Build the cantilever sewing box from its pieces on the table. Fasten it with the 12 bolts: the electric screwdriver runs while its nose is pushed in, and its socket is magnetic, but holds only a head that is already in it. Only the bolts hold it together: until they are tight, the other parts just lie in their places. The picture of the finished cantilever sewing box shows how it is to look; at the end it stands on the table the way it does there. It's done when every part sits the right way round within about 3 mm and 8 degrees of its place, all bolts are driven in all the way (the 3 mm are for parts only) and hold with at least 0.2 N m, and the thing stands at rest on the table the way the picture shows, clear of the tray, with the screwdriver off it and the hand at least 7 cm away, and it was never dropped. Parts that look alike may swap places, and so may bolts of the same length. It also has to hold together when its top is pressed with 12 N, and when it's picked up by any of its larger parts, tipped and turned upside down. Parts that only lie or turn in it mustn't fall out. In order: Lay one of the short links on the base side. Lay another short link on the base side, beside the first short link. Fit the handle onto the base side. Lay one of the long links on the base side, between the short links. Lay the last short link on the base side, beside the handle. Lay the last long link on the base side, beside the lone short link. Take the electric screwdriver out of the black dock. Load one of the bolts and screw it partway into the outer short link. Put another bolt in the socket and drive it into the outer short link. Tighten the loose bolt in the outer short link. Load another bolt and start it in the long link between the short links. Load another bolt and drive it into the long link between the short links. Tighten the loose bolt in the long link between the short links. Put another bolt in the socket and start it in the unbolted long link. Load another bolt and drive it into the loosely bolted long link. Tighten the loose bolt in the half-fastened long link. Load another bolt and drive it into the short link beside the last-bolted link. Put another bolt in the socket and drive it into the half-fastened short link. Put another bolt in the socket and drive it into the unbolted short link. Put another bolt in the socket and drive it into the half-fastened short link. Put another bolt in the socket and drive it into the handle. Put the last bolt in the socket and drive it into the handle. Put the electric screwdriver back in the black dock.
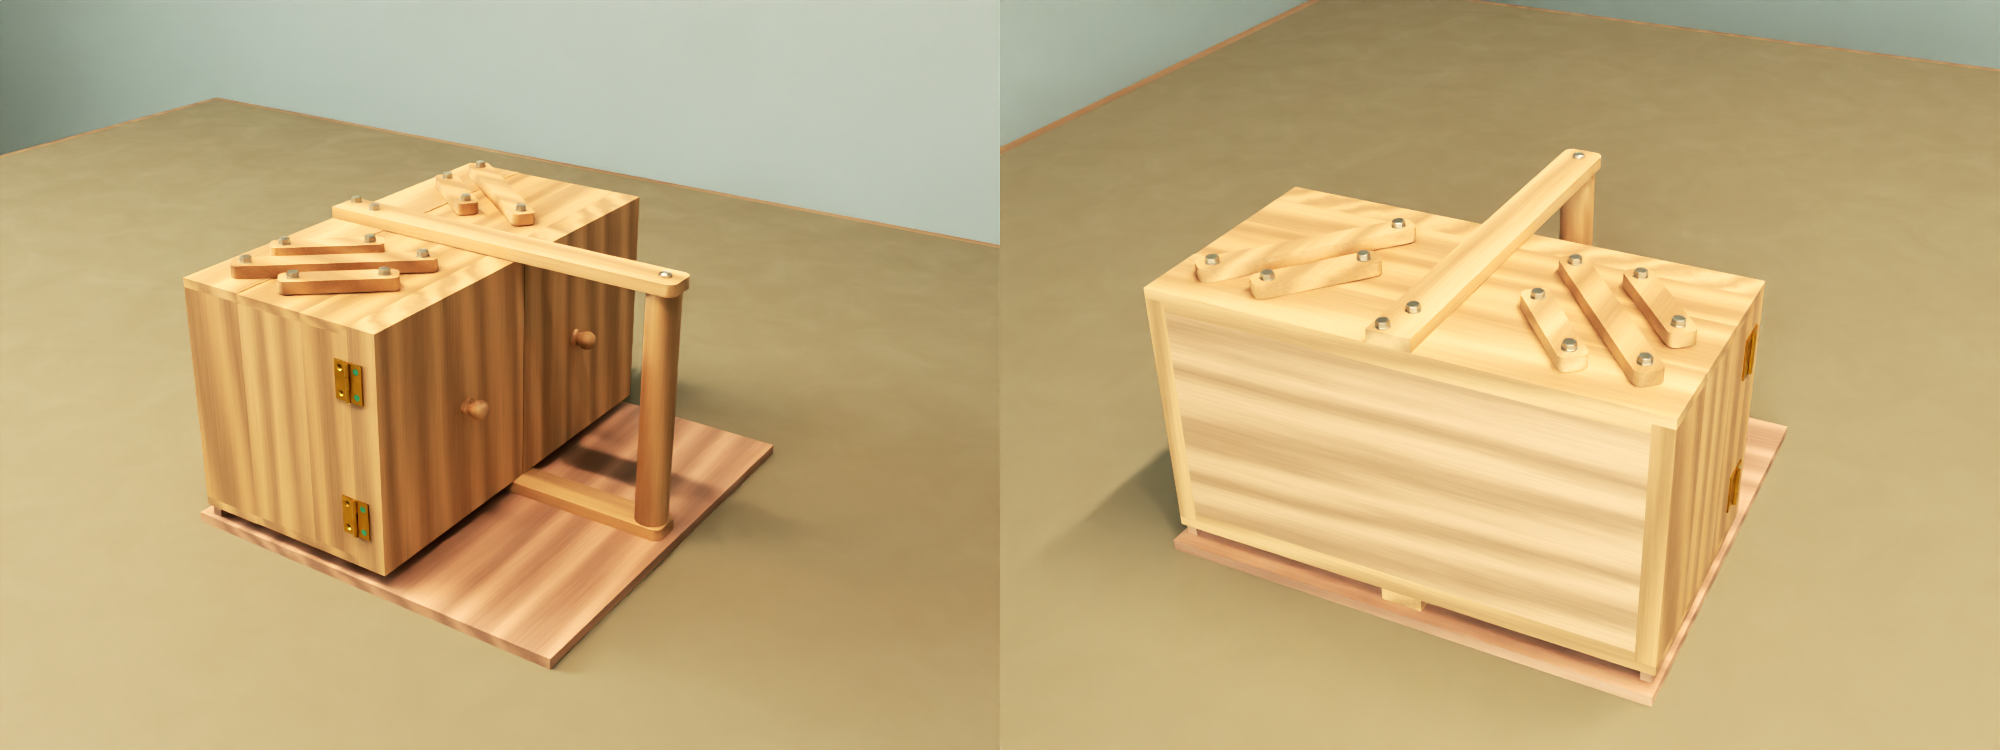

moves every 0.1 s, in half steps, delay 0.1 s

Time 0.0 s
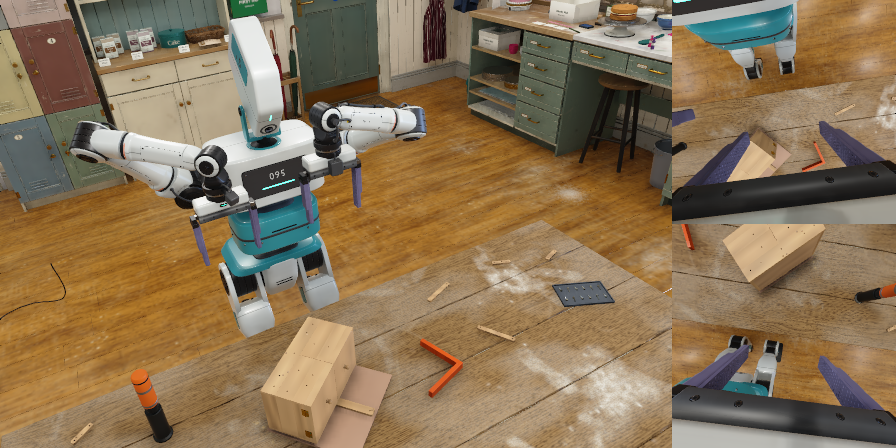C532 R420692526501600500411500454128e346614540 L486678546500600500589500546128e541637590

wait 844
L500502494499500501500
L501506489496500501500
L502510482493500501500e505500506
L503514473489502502500
L505516466486502502500e509502510
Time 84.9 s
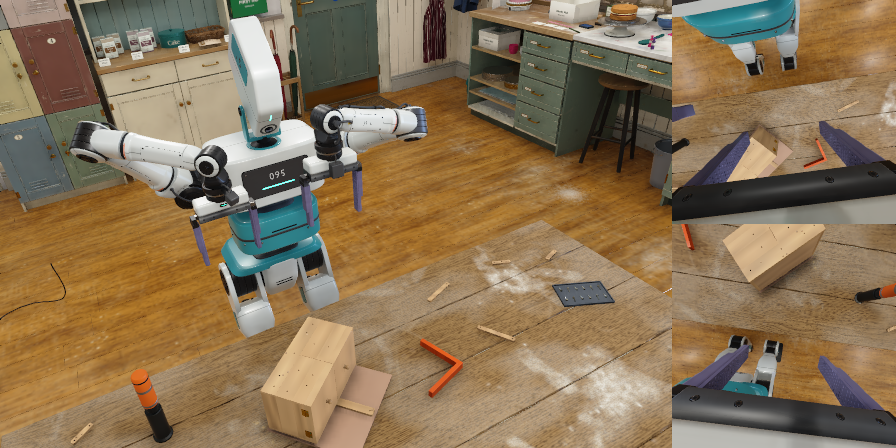C532 R420692526501600500411500454128e346614540 L486680542499600495589503545128e542638591

L509520459484502503500
L511520452481504503500e513504512
L513524446477506502500e515502516
L515524441474508501500e516504518
L518522439473510500500e517508519
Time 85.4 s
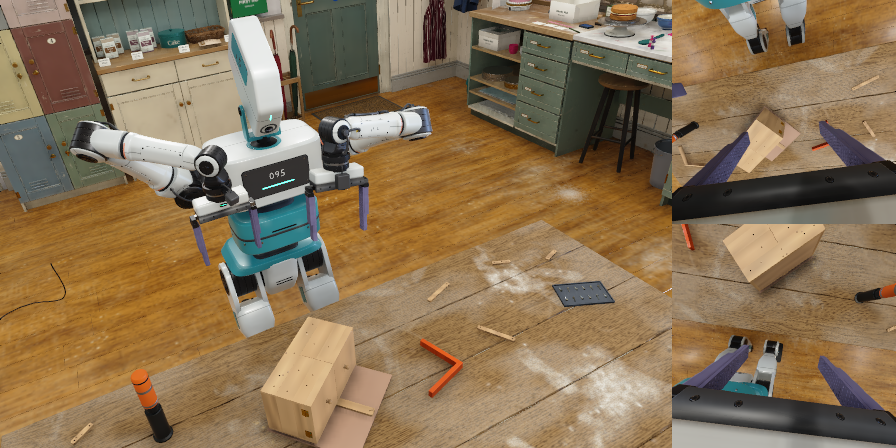C532 R420692526501600500411500454128e346614540 L489687529496597476591513540128e545639594

L522520435469514498500e519510521
L524520431465516497500e521510524
L525520432463518495500e521510527
L525516435464522492500e521512527
L523512439462526491500e522514528
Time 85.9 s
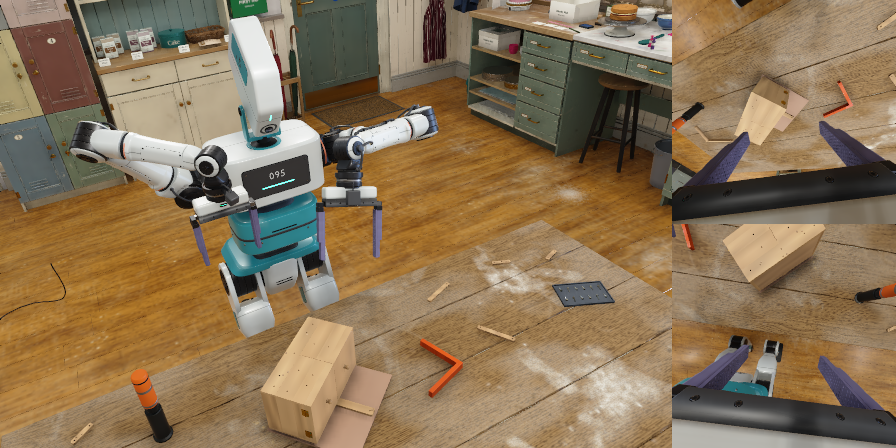C532 R420693526501600500411500454128e346614540 L496693510494585448597518519128e550642600

L519512446461530489500e524514533
L514512455461534486500e523516535
L508508466460536485500e522518537
L499504474458538483500e522518537
L493496483456540483500e519516537
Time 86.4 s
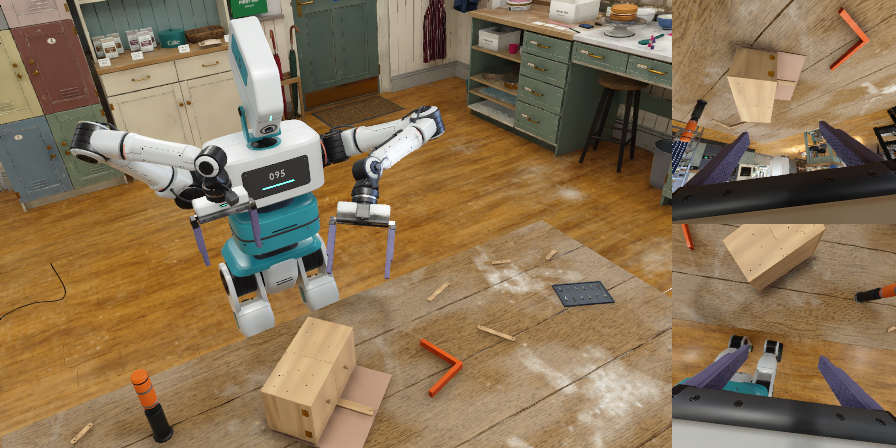C532 R420692526501600500411501454128e346614540 L499695498482562424598505481128e556647609

L488480484455540486500e516514534
L488456481452536489500e512510529
L494432476450532491500e509504522
L497416476451530493500e506500516
L499412484455532492500
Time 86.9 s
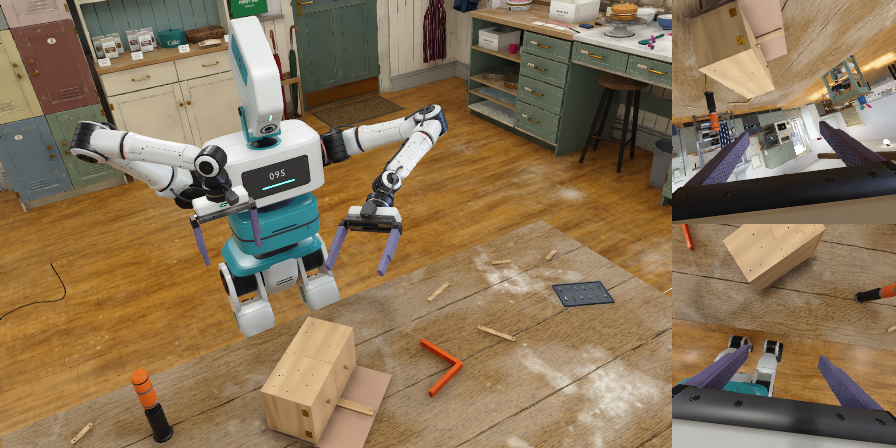C532 R420692526501600500411500454128e346614540 L498682492460528413586478453128e559648616

L500424497461536489500e500496508
L501446513468538483500e501498507
L507478529479540473500e501496507
L522502540488538465500e502496511
L547522544492532458500e502498517
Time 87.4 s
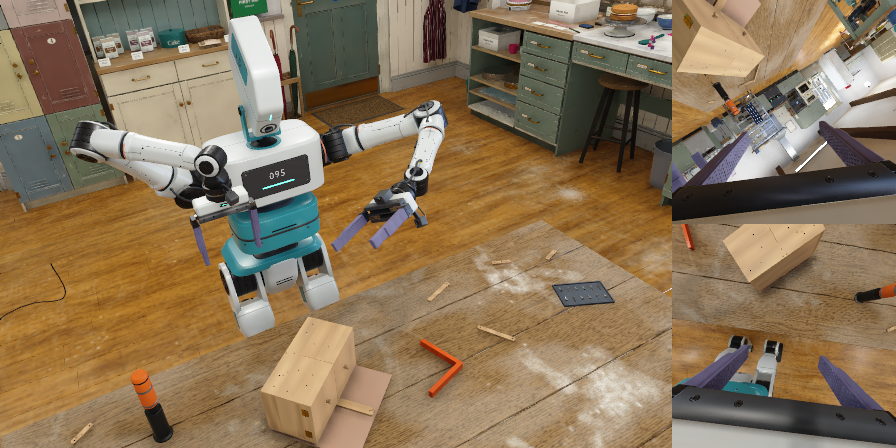C532 R420692526501600500411500454128e346614540 L500670497434519427557449435128e559646619

L575532545494526452500e504498523
L601540547496520445500e506500527
L623544551499514442500
L641548556503510444500e507504534
L655548563507506445500
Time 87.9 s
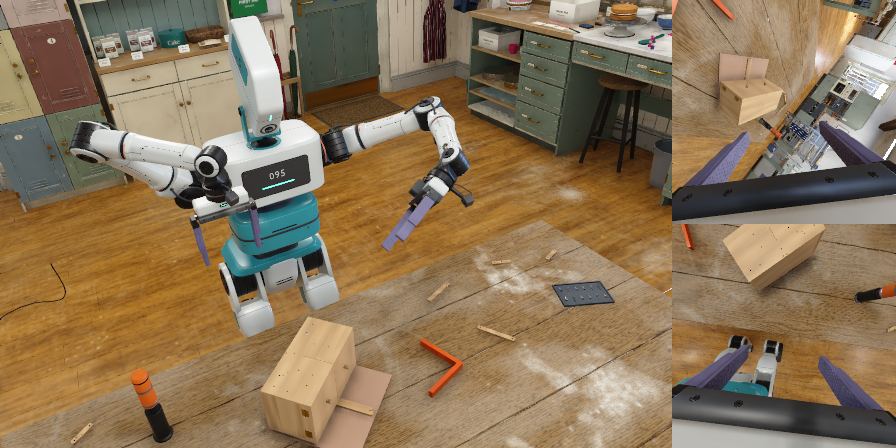C532 R420692526501600500411501454128e346614540 L529681511440551439513430430128e560646627

L663550572516500448500e505508533
L662546583521496452500
L659544594525494456500e503506530
L654538604528490462500
L644534610530488468500e501508526
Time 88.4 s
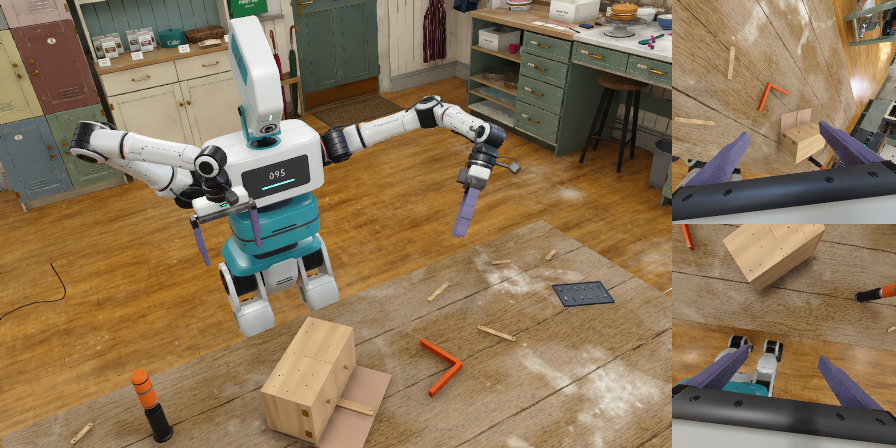C532 R420692526501600500411501454128e346614540 L574694536470582451489446416128e562648636

L631526617531486472500
L615522620533484476500
L601516619531484481500e502508520
L584514615529484485500
L570512609528484489500
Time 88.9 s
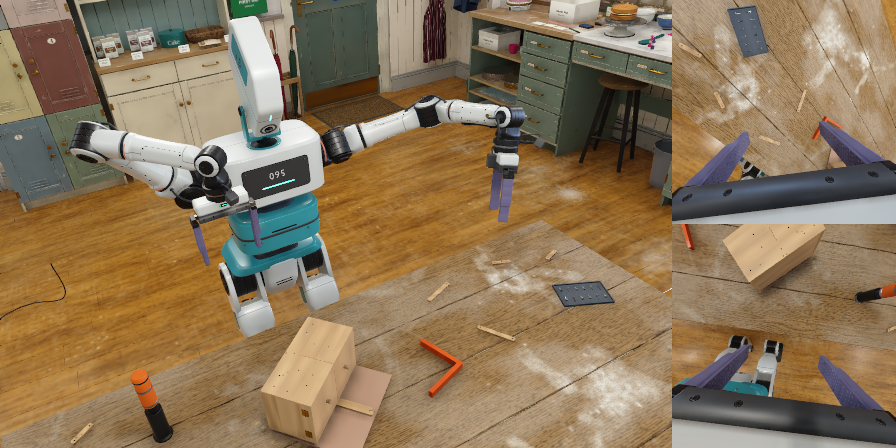C532 R420692526501600500411501454128e346614540 L604700569493597475495475403128e562651643

L557506600527484492500
L544504589524486494500
L534502577519488497500e501510510
L525502564516490497500
L517502552514492498500
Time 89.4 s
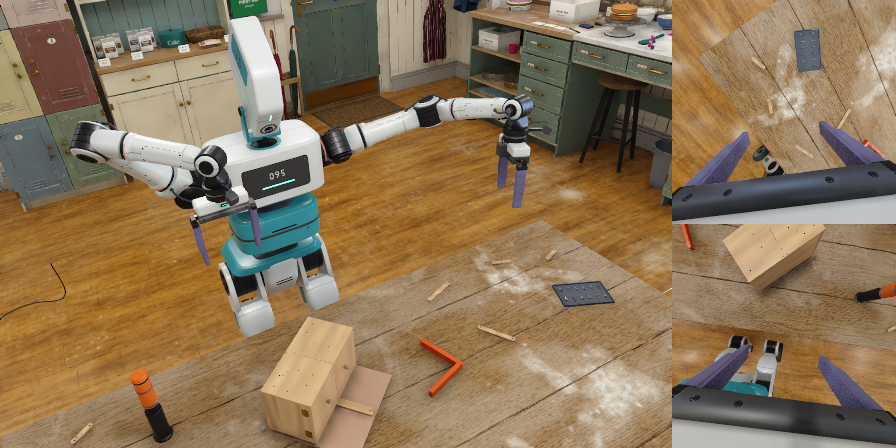C532 R420692526501600500411500454128e346614540 L615701593500600495507495400128e562653646

L512500538510494499500
L507500523504496499500
hold
hold
hold
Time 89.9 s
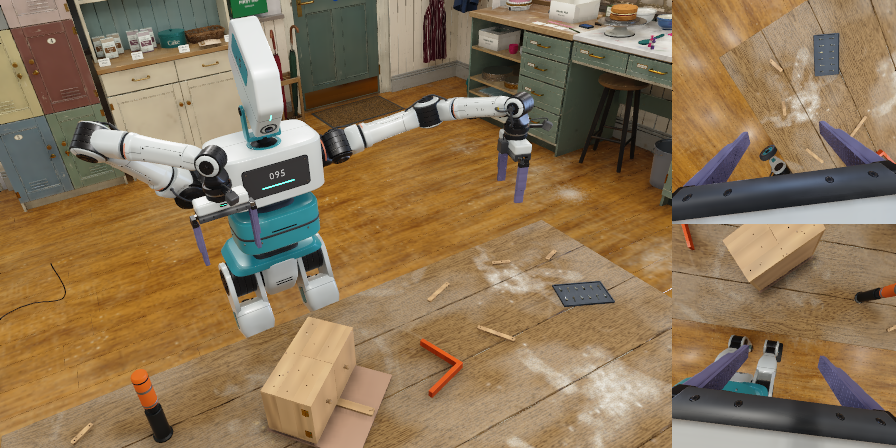C532 R420692526501600500411500454128e346614540 L617701599500600499511499401128e562653647

hold
L500500500
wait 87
R499500499500504500500
R497498497501508499500
R497496497502514496500
R495496494503522495500
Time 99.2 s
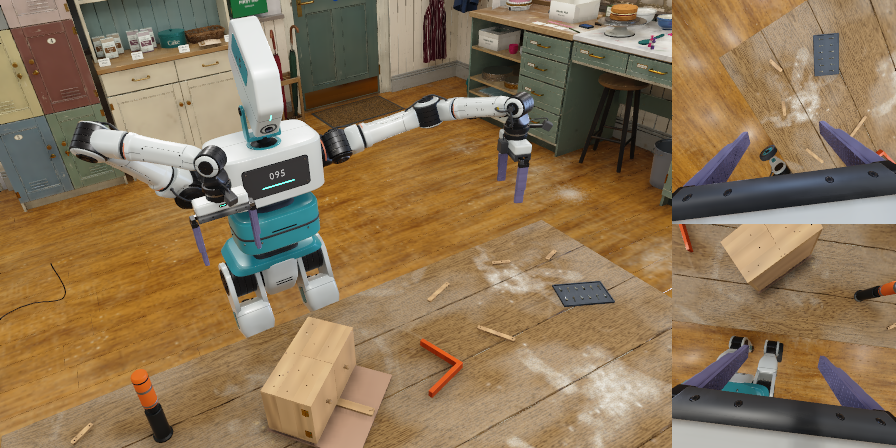C532 R419692525501600501410502457128e345615540 L617701599500600499510499401128e562653647

R493496493503528495500
R492494491505534493500
R492492491506540492500
R491492490509544489500e475508517
R489490488512550489500
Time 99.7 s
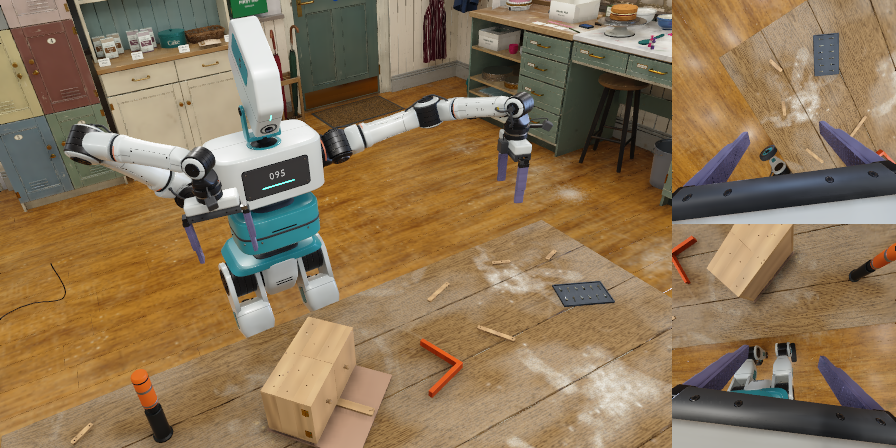C532 R417690523509600504401510489128e338617543 L617701599500600499510499401128e562653647

R488490487513556488500
R489490488515560487500
R488490487519564486500
R490488485524566484500
R492488485528568486500
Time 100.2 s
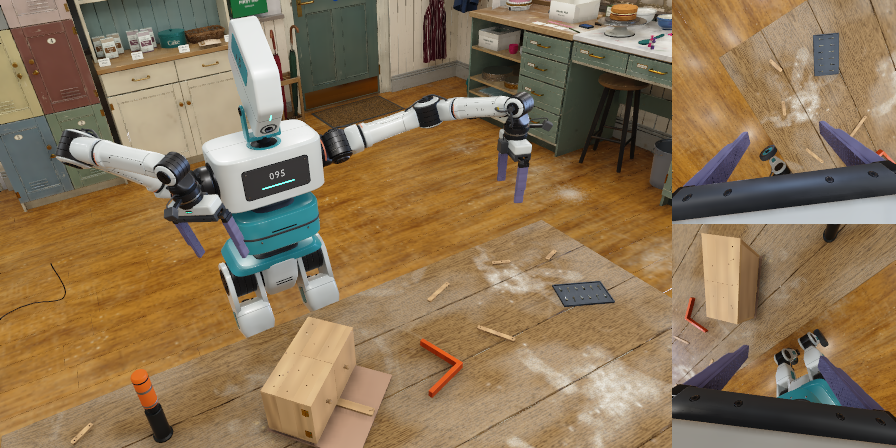C532 R414688519526596510413519546128e328623548 L617701599500600499510499401128e562653647

R492488485532572485500
R492488485536574484500
R494490487542572481500
R498490486548572482500e465546509
R499490484552570483500e467550505
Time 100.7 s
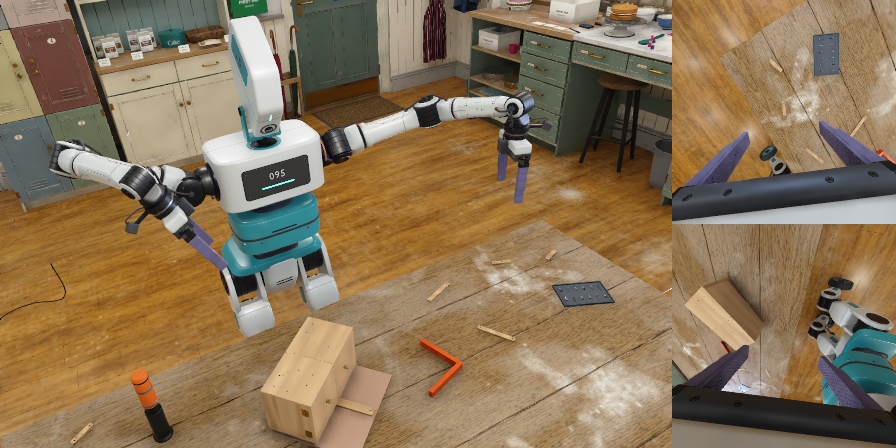C532 R412685515551585516467502594128e318634552 L617701599500600499510499401128e562653647

R502490485558568484500e471552504
R505490488563566484500e474554501
R508490488569562484500e476556497
R512492487575556484500e482556492
R515494487579552486500e487556488
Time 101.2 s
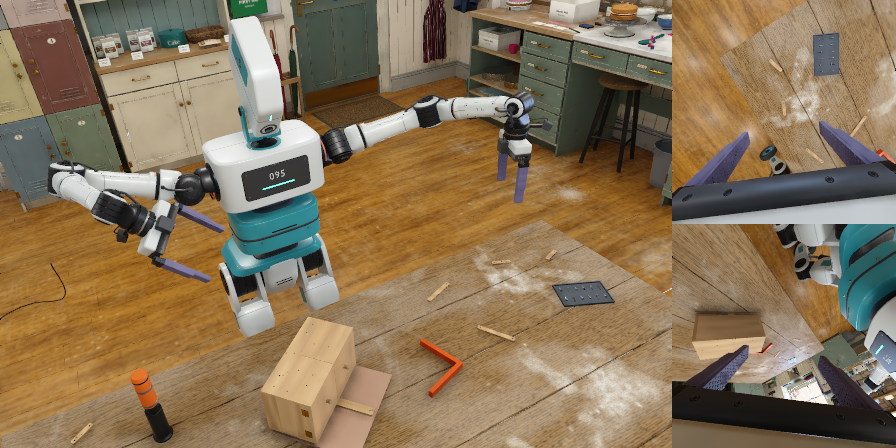C532 R413682511575562522522445581128e312649551 L617701599500600499510499401128e562653647

R518494487581546489500e490556485
R522494489583540491500e495554480
R528496489585534494500e501554477
R532496491587528495500e504550475
R533498492589524498500
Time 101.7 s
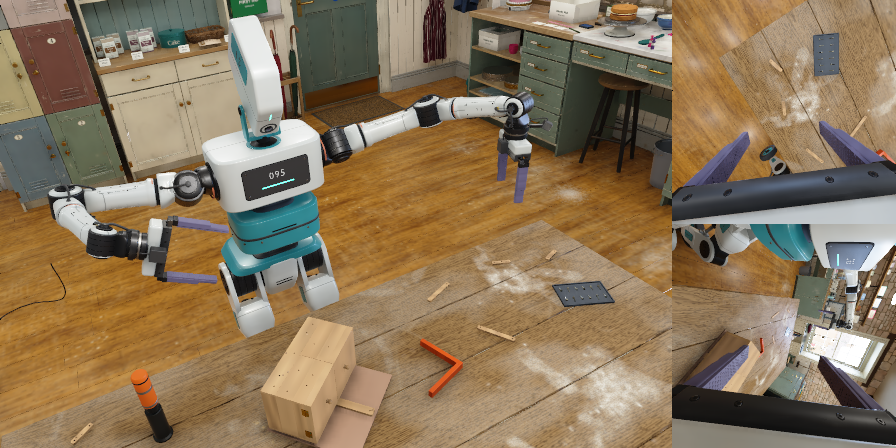C532 R419681508589534529535406504128e311664546 L617701599500600499510499401128e562654647

R534496493588518502500
R537502496588512505500
R541500498586508506500e519538464
R543502500584504511500e522528464
R544504501580500515500e525520465 Le500502494
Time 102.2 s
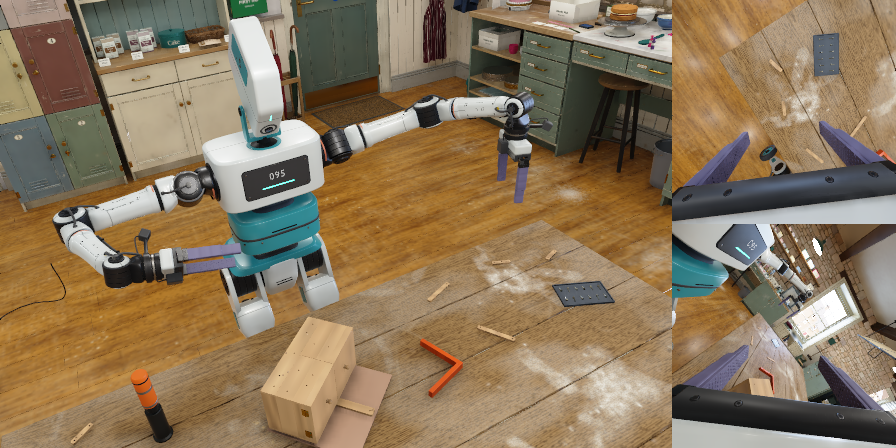C532 R429680507593511536534439429128e316674536 L617701599500600499510499401128e562652648

R545504503577498517500e526516463 Le499510493
R544504504574496520500 Le499510493
R542508505570496521500e526508466
R541508507565494522500
R541506507564494524500e527488468
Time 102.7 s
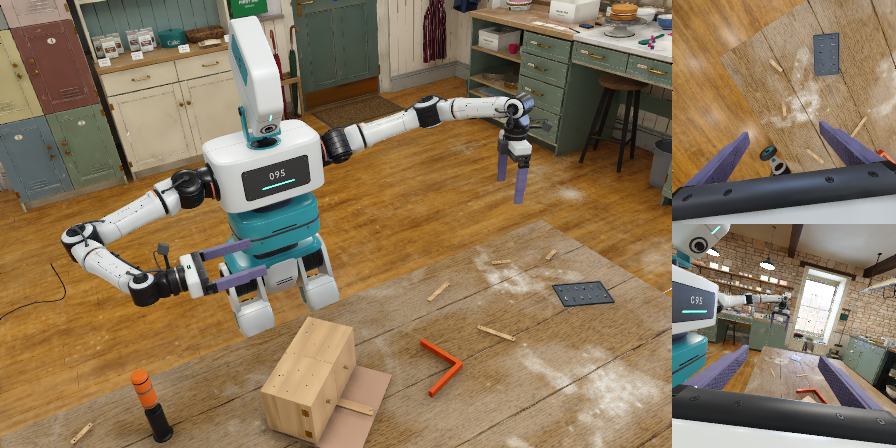C532 R442681508591499542542505409128e324677527 L617701599500600499510499401128e562652647

R539514508559494525500
R535510506553494523500e526492475
R531512507548494524500
R528512507543494524500e522490480
R526514509540496524500
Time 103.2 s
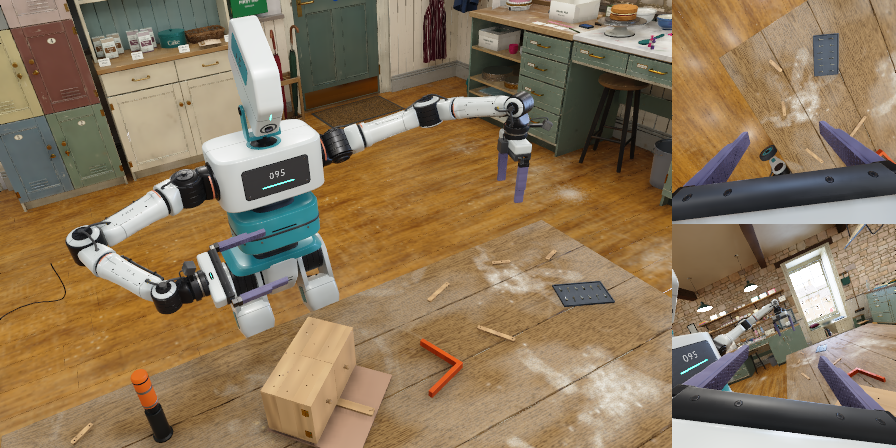C532 R451684510588497547539559430128e331675520 L617701599500600499510499401128e562652647

R524510506536496522500e518488484
R520510504530496519500
R517508504525498516500
R514508504520500514500e512488492
R511508503516498512500 Le500502494
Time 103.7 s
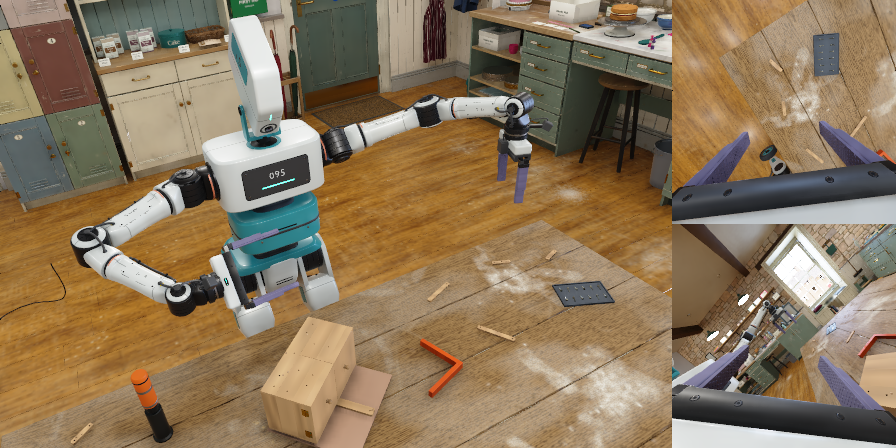C532 R457687512587499549528584453128e336673516 L617701599500600499510499401128e562652648

R510508502512498511500 Le499510493
R506508500509500508500 L501504501501500501500e499518490
R503500500505500503500e501496499
Le499504496
Re501490499
